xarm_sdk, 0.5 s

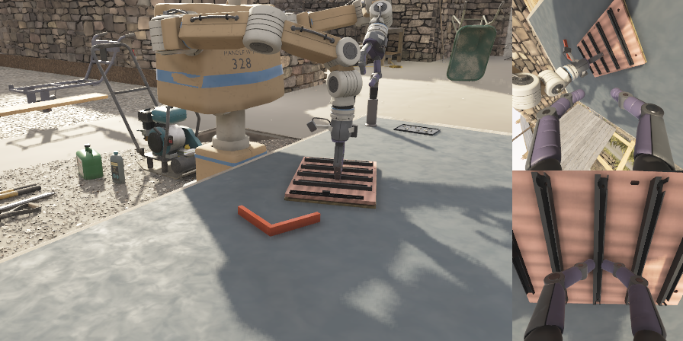R 467 -113 792, -1 0 -100, -38 93 0, 7, tips 0 -11 145, 0 12 145. L 436 99 1019, 19 -70 -69, 17 72 -67, 39, tips 0 28 146, 0 -28 147. Base. Camera 989 -1157 1196, -57 75 -33, 80 60 0
right.set_servo_cartesian([467.2, -112.8, 791.8, 179.8, -0.6, -157.7])
right.set_gripper_position(48)
right.move_thumb(0.0, -11.3, 144.7)
right.move_index(0.0, 12.4, 145.4)
left.set_servo_cartesian([436.2, 98.8, 1019.2, -135.8, 14.7, -179.7])
left.set_gripper_position(264)
left.move_thumb(0.0, 28.2, 145.7)
left.move_index(0.0, -27.6, 146.6)
base.move(0.0, 0.0, 0.0)

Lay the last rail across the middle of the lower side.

right.set_servo_cartesian([467.5, -113.1, 790.7, 179.8, -0.6, -157.7])
right.set_gripper_position(110)
right.move_thumb(0.0, -16.3, 144.9)
right.move_index(0.0, 16.8, 145.6)
left.set_servo_cartesian([436.3, 98.8, 1019.2, -136.0, 14.7, -179.7])
left.set_gripper_position(263)
left.move_thumb(0.0, 28.3, 145.6)
left.move_index(0.0, -27.8, 146.5)
base.move(0.0, 0.2, 0.0)
